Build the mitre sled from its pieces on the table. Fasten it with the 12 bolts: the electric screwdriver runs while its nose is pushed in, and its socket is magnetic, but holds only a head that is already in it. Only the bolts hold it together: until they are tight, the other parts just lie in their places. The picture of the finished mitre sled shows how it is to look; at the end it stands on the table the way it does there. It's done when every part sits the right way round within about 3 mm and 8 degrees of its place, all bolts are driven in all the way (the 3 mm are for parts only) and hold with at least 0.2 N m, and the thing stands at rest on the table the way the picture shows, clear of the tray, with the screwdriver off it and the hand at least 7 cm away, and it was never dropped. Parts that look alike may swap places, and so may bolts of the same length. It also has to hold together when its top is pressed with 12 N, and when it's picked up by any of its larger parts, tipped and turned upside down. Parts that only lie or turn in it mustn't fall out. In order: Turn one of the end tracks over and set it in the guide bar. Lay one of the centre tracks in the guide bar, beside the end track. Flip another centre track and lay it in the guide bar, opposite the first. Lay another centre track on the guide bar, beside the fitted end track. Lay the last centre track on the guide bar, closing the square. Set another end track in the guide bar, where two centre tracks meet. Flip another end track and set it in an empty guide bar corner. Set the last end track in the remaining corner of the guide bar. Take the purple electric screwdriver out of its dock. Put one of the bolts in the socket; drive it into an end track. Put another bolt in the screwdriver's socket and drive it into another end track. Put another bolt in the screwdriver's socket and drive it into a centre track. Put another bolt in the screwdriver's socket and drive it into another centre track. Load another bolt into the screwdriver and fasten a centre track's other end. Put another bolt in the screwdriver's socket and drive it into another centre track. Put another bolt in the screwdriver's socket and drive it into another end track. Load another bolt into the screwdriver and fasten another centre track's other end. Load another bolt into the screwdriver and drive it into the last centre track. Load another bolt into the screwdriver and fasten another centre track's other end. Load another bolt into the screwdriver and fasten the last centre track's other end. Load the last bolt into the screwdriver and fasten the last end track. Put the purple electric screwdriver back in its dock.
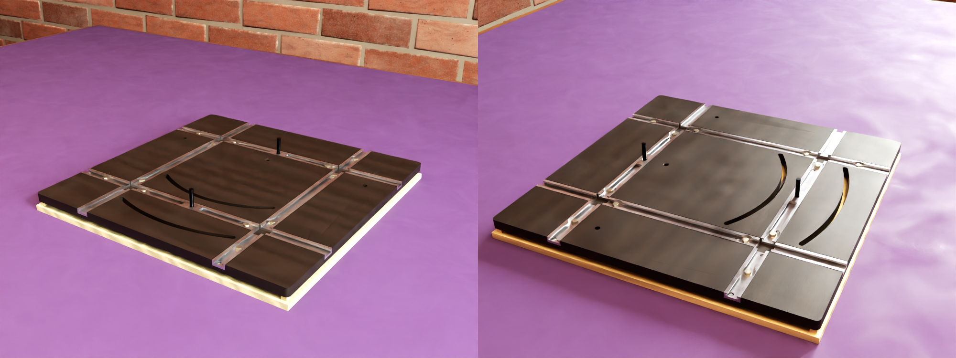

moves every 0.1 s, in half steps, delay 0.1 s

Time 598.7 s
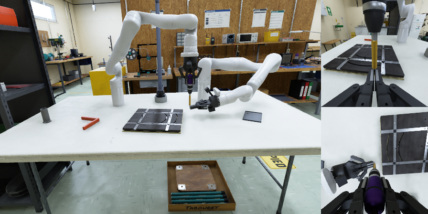C519 R541554504499600500403499523031e463469516 L544591504403522502502499600001e678536542

R500496500500502500500
R500496500500514500500
R500500500500528500500
R500504500500522500500
R500508500
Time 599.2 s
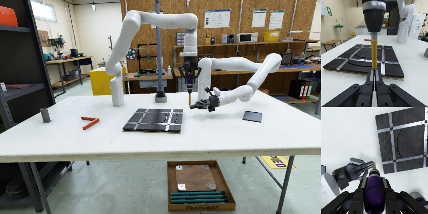C519 R541553504499600500407499536031e463469517 L544591504403522502502499600001e678536543

hold
R498506500500500500500
R498502500
R500500500
hold
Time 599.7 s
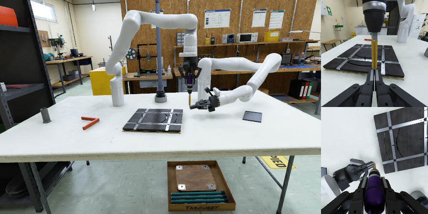C519 R541554504499600500407500537031e463469517 L544591504403522502502499600001e678536542

hold
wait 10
R500500500
R500496500
R502494500500506500500
R502496500500520500500
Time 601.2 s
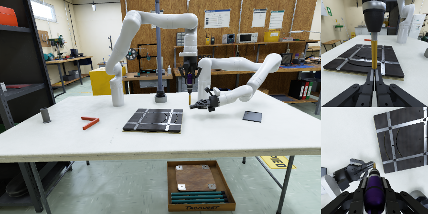C519 R541553504499600500407499537031e463469517 L544591504403522502502499600001e678536542

R502498500498524500500
R500500500498514498500
R498502500
hold
hold
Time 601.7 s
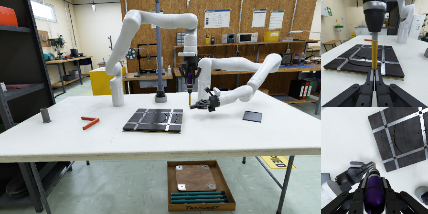C519 R541553504499600499413500549031e464468518 L544591504402522502502499600001e678536543

R502500500
R502502500500500500500
R500506500
hold
R500506500
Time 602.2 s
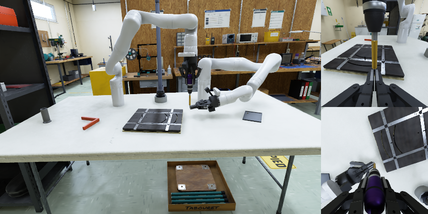C519 R541554504499600500413500549031e464468518 L544591504403522502502499600001e678536543

R500504500
R500500500
R500496500500508500500
R500498500500522500500
R500500500500526500500
R500506500500516500500e498502496
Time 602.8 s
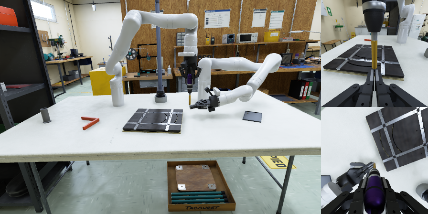C519 R541553504499600500417499555031e464468518 L544591504403522502502499600001e678536543

R500508500
hold
R500504500500500500500
R500498500
R500496500500508500500
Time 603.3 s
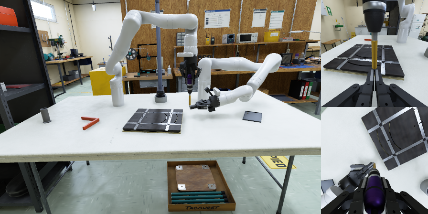C519 R541554504499600500421499561031e464468518 L544591504403522502502499600001e678536542

R500498500500522500500
R500502500500526500500
R500506500500516500500
R500508500
hold
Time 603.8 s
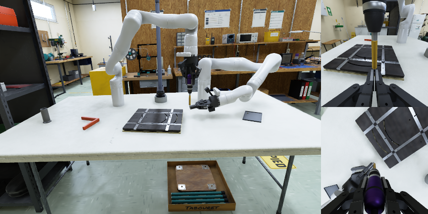C519 R541554503499600500431499572031e464467519 L544591504403522502502499600001e678536542

R500502500
R500498500
R500496500500506500500
R500498502498522498500
R500500502498526500500
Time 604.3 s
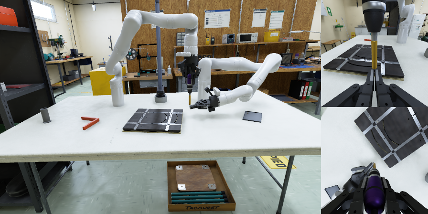C519 R541553503499600500434499575031e464467519 L544591504403522502502499600001e678536543

R500506500500516500500
R500506498
hold
hold
R500500502
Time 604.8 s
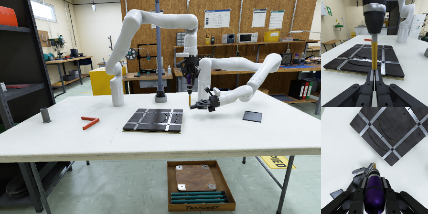C519 R541554503499600500442499581031e464467520 L544591504403522502502499600001e678536542

R500498502
hold
hold
hold
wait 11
L500500500500500500514
